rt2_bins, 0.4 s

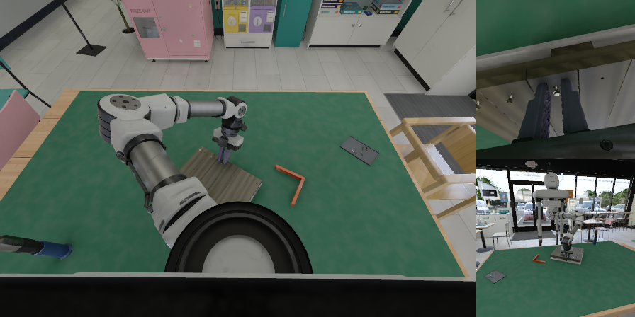R 645 66 59, -42 23 -87, -50 -87 1, 13. Base. Camera 239 0 707, 53 0 -85, 1 -100 0

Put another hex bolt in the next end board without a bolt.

0 128 123 141 127 124 128 225 128 128 128
